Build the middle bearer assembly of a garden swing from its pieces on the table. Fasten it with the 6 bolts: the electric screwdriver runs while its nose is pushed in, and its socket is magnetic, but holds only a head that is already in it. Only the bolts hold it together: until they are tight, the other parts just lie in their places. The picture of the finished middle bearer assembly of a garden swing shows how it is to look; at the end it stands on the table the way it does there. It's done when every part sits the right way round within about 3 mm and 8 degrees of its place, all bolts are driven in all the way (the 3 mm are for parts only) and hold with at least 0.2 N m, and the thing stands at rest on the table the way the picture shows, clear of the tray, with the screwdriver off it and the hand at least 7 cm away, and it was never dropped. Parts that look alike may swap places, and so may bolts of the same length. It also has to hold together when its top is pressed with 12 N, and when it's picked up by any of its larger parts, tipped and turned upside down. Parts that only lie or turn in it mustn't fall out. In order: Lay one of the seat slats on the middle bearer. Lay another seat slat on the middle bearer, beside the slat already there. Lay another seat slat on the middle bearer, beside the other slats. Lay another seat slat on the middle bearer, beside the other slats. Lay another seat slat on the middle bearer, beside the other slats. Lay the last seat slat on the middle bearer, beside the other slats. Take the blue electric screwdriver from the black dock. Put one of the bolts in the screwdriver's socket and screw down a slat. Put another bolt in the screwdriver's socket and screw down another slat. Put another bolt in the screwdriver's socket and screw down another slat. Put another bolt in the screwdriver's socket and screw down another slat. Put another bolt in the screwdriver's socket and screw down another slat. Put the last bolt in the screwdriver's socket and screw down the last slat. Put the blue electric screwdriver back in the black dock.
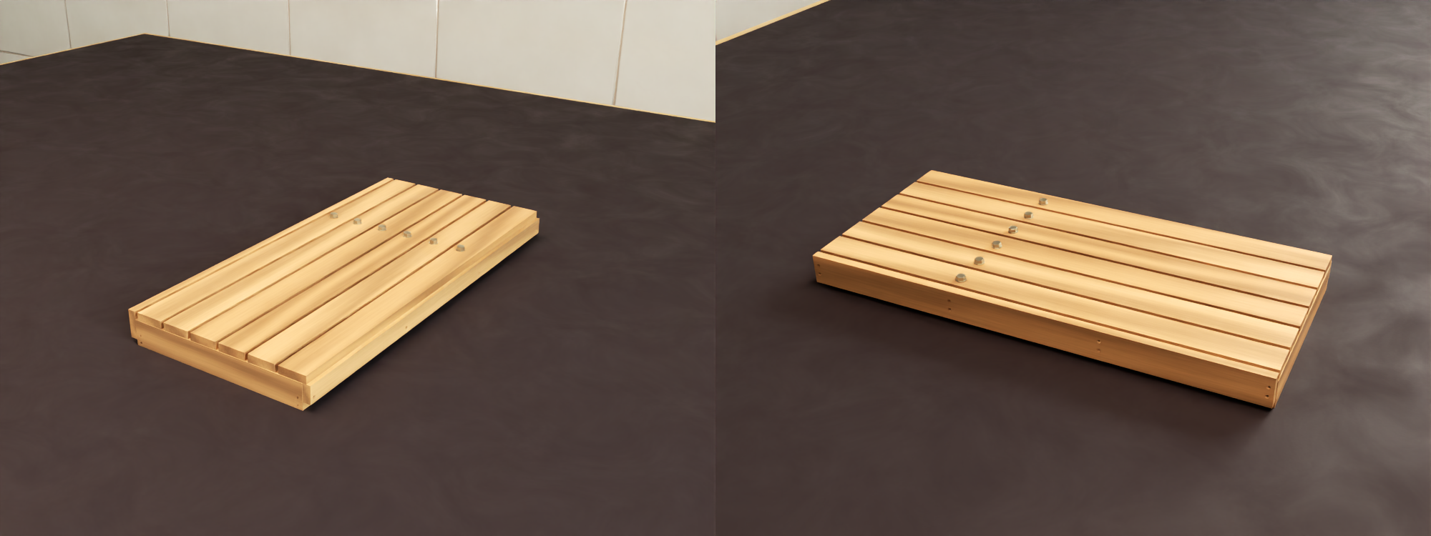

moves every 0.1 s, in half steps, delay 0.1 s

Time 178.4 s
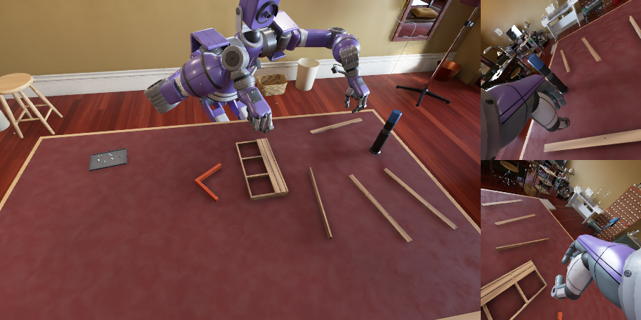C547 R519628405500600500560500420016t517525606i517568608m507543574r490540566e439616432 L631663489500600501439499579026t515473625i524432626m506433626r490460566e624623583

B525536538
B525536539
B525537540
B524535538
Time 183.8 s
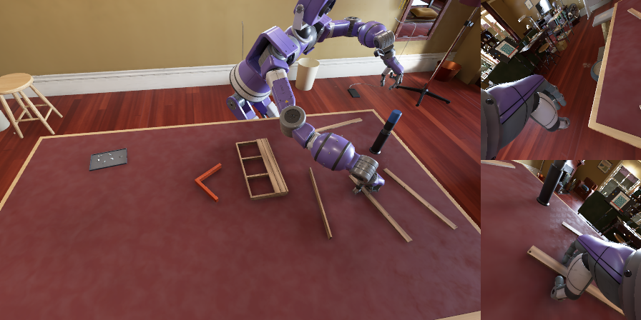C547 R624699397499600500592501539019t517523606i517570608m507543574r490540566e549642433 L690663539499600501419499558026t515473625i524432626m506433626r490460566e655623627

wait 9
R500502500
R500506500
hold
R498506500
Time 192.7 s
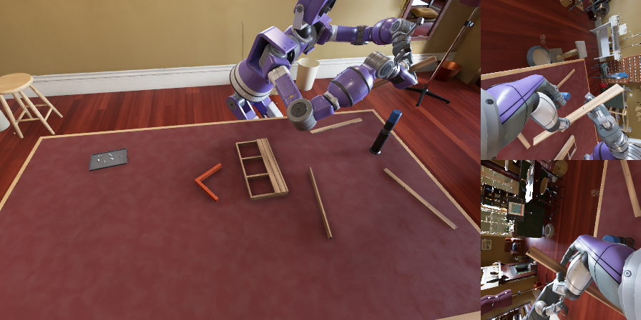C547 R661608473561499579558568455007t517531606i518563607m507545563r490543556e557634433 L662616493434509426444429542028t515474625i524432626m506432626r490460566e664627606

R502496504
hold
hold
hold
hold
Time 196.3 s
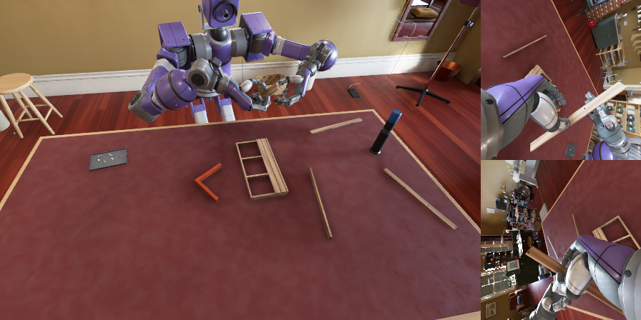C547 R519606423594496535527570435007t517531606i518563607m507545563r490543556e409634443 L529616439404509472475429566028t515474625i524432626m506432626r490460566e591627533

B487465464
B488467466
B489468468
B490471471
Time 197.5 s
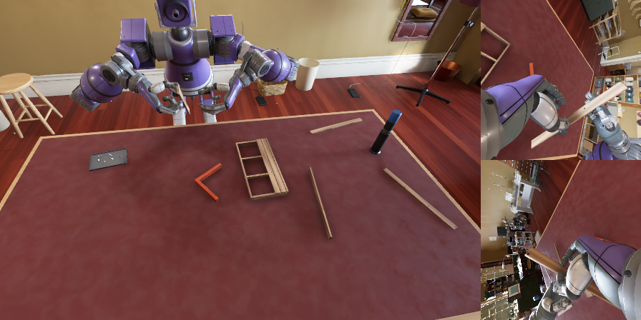C547 R457606415599495513513570430007t517531606i518563607m507545563r490543556e353634458 L469616428401509494489429570028t515474625i524432626m506432626r490460566e551627507

hold
hold
hold
hold
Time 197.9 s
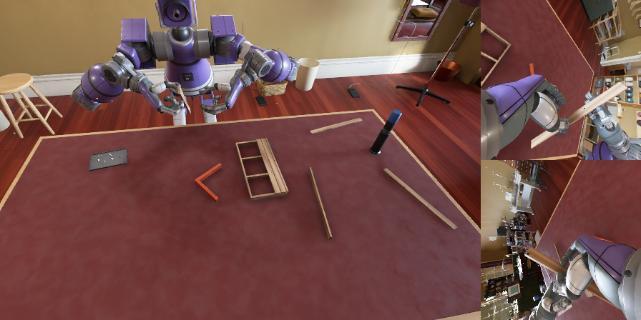C547 R457606415599496513513570430007t517531606i518563607m507545563r490543556e354634458 L470616428401509494489429570028t515474625i524432626m506432626r490460566e551627507

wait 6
Rt501510496
L496502500
L484506501498496504500
L470510500497492508500
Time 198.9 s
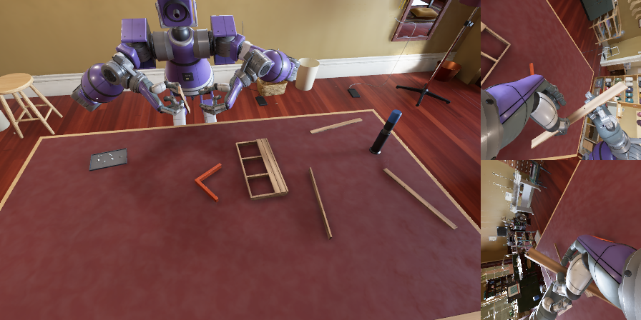C547 R457606415599496513513570430007t517531607i518562607m507545563r490543556e354634458 L469616428401508493489429570028t515474625i524432626m506432626r490460566e551627507

Rt501511495 L458514499495492512500
L454512497495492512500
L462506497497494508500
L470502496
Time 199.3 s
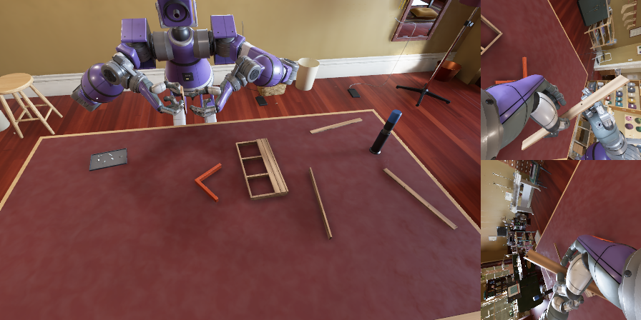C547 R457606415599496513513570430007t517531607i518562607m507545563r490543556e354634458 L460619428401500487491431572028t515474625i524432626m506432626r490460566e550630506

L476502498
L484500499
Ri502490495
L498500500
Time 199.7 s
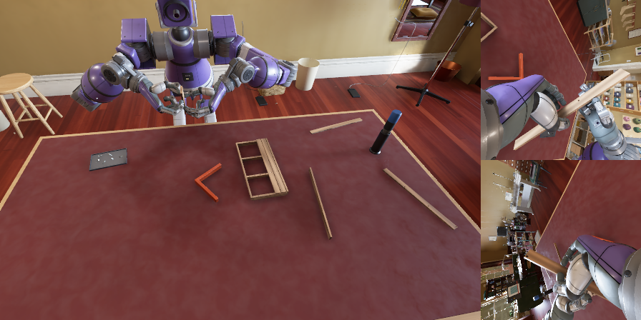C547 R457606415599496513513570430007t517531607i518562607m507545563r490543556e354634458 L455619427401499487491431572028t515474625i524432626m506432626r490460566e548631504

hold
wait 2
Rt502511494
hold
L500500500498500500500
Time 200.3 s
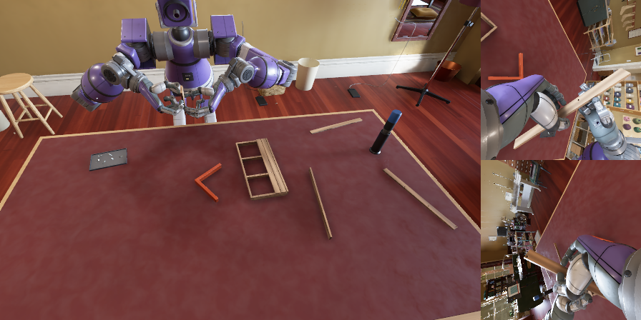C547 R457606415599496513513570430007t517531607i518562607m507545563r490543556e354634458 L455619427401499487491431572028t515474625i524432626m506432626r490460566e548631503

L498500498498498502500
L496502498498496504500
L496502498496496506500
L498502498496496506500
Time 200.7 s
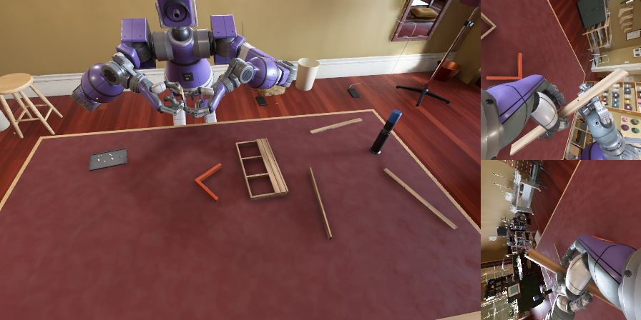C547 R457606415599496513513570430007t518531607i518562607m507545563r490543556e354634458 L455619427401497485491432572028t515474625i524432626m506432626r490460566e548632503

hold
hold
hold
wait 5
L498498500504500502500
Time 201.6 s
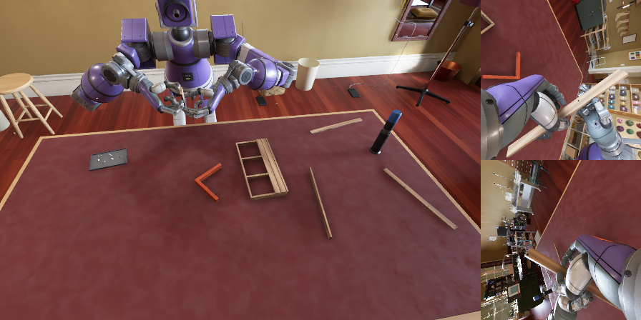C547 R457606415599496513513570430007t518531607i518562607m507545563r490543556e354634458 L455619427402494484492433573028t515474625i524432626m506432626r490460566e548633504

L498496500506500502500
L498496500506500502500
hold
hold
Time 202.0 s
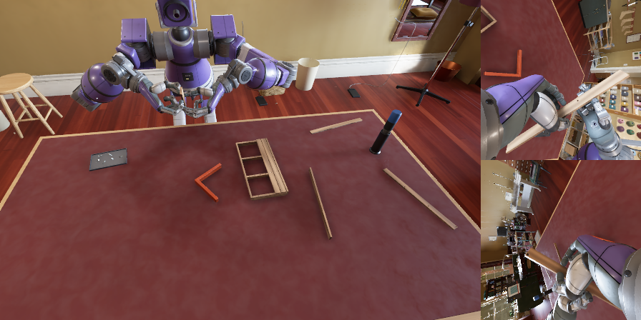C547 R457606415599496513513570430007t518531607i518562607m507545563r490543556e354634458 L454618427402494483492430571028t515474625i524432626m506432626r490460566e547632503

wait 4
Rt501512494
hold
L502500502500502500500
hold
hold
hold
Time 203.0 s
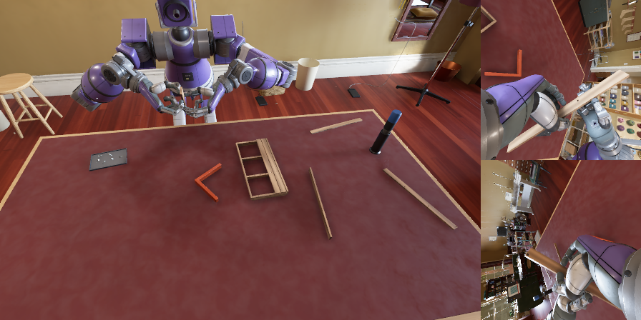C547 R457606415599496513513570430007t518531607i518562607m507545563r490543556e354634458 L454618427401494484493430571028t515474625i524432626m506432626r490460566e548632504

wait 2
Lt500496500i500504500m500503500
Lt500494500i500507500m500506500
Lt500494500
Lt500495500i500507500m500506500
Lt500497499i499503499m500501499
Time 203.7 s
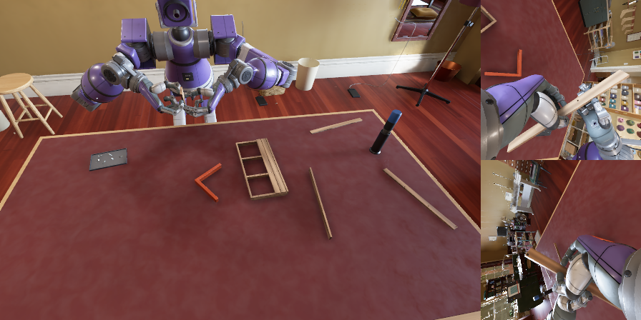C547 R457606415599496513513570430007t518531607i518562607m507545563r490543556e354634458 L454618427401494484493430571018t515470625i524437626m506436626r490460566e548632504

Lt500493497i499504498m500503498r500499499
Lt501488496i499505497m500504497r500500497
Lt501489497m500504498r500500497
Ri502491496 Lr500500497
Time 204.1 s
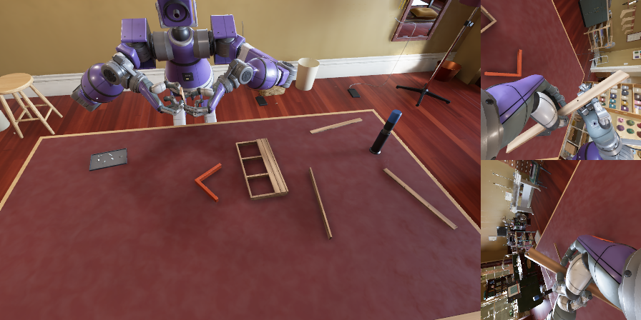C547 R457606415599496513513570430007t518531607i518562607m507545563r490543556e354634458 L454618427401494484493430571016t515469624i524438625m506438625r490460564e548632504

Li499506499r500500497
Lr500500497
Ri501490495 Lr500500497
Rt500506497i500495498 Lt501486496i498509498m500507498r500499497
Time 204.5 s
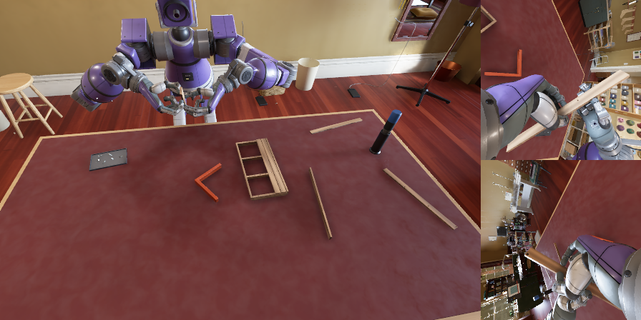C547 R457606415599496513513571430007t518531607i519562607m507545563r490543556e354634458 L454618427401494484493430571016t515469624i524438626m506437625r490460560e548632504

Rt501500500i500500501 Lt502483494i498510496m500508497
Rt500499500i500501500 Lt502482494i498511496m499508497r500499498
Rt500498500i500502500 Lt502481494m499508497r500499499
Rt500497500i500503500 Li499510497r500499499
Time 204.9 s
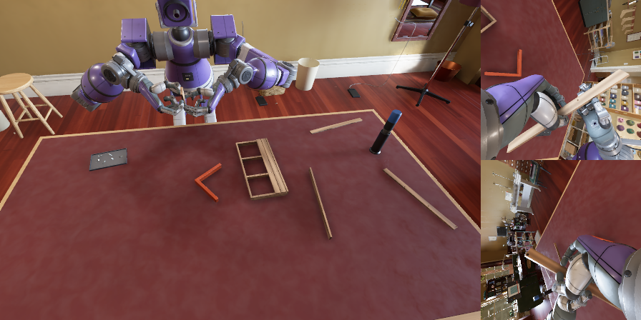C547 R457606415599496513513570430008t518531607i519562608m507545563r490543556e354634458 L454618427401494484493430571015t515468624i523438625m507438625r490459557e548632504

Rt500495501i500505500m500499503r500499502 Lr500499499
Rt499496500i499504500m500499507r500499505
Ri499503500m500498507r500499505
Rt499499499m500500506r500499506 Lr500499500
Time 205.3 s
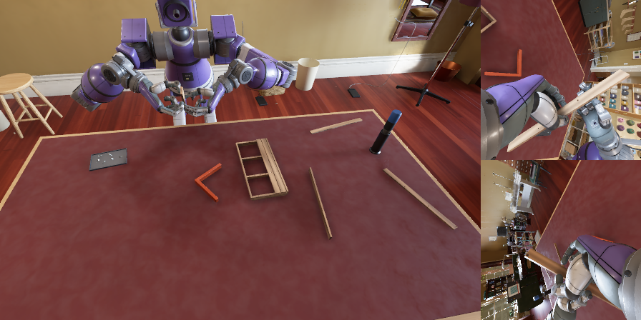C547 R457606415599496513513570430014t518526607i518567608m507544566r490542558e354634458 L454618427401494484493430571015t515468624i524438625m506438625r490457556e548632504

Rm500500505r500499505
Rr500499504
hold
Rr500500501
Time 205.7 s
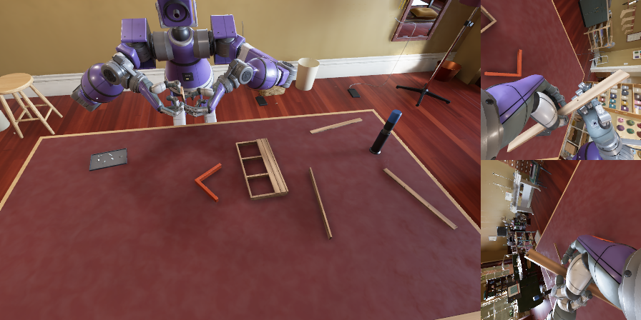C547 R457606415599496513513570430016t517525606i518568608m507543573r490540565e354634458 L454618427401494484493430571015t515468624i524438625m506438625r490457556e548632504

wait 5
R498500500i499500500
R486496497
R469492494
R447488492
R429488491498500502500
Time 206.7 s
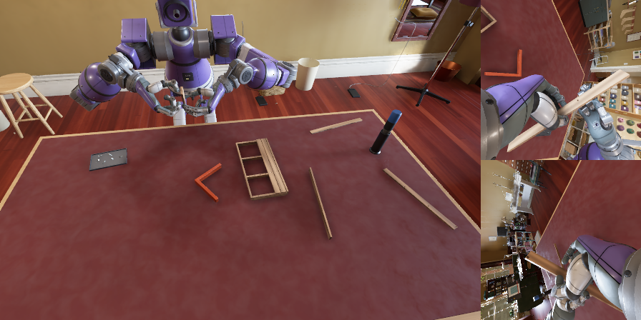C547 R454606415599496513513570430016t517525606i517568608m507543574r490540566e352634459 L454618427401494484493430571015t515468624i524438625m506438625r490457556e548632504

R425502494493500511500
R434516499485498519500 L502500500502500500500
R446524502482498527500 L512510499505500492500
R454530503480498532500 L522518496511500481500
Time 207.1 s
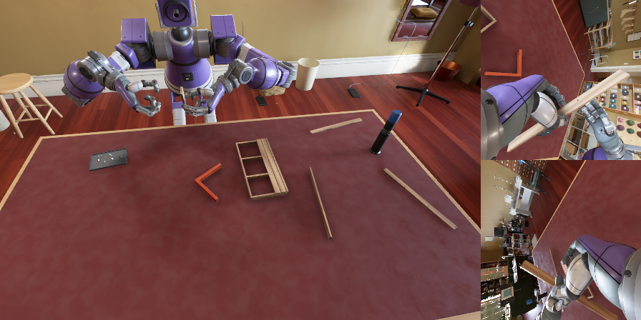C547 R439606413599504513507567426016t517525606i517568608m507543574r490540566e342633465 L455618427401494484493429570015t515468624i524438625m506438625r490457556e548632504

R458532503478496532500 L530524498516500475500
R458532501478494532500 L536526497520498470500
R458534501480494532500 L540526499520498466500
R458536501480494532500 L540528499520498466500e499466492
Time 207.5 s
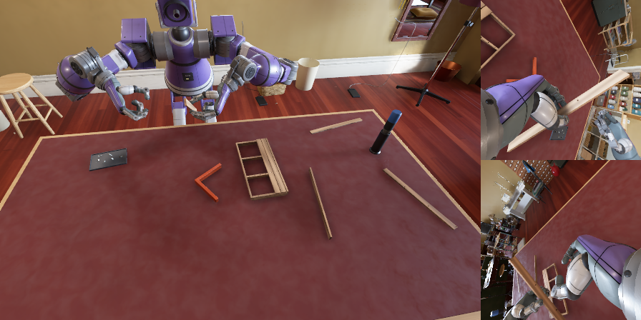C547 R428614414595530513495555416016t517525606i517568608m507543574r490540566e336630469 L461624426402513484479424562015t515468624i524438625m506438625r490456556e548628503

R460536503480492532500 L540530497520496466500
R462534505480492532500 L540530497518496467500
R464532505482492531500 L536530497518494469500
R464530505482490531500 L536530497520494468500
